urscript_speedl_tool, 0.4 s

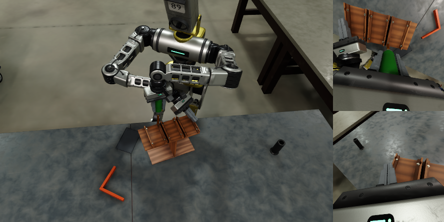R 165 901 666, 65 52 -55, -64 0 -77, 0. L -14 787 642, 1 100 -4, -93 0 -36, 33. Base. Camera 1880, 2 78 62, 100 -3 0

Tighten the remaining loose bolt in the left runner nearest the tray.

speedl(in_tool([0.000, 0.000, 0.000, 0.00, 0.00, 0.00]), a=5) # right
rq_move(243) # right
speedl(in_tool([0.002, 0.002, -0.021, 0.00, 0.00, 0.00]), a=5) # left
rq_move(255) # left
set_base([0.000, 0.000, 0.000])
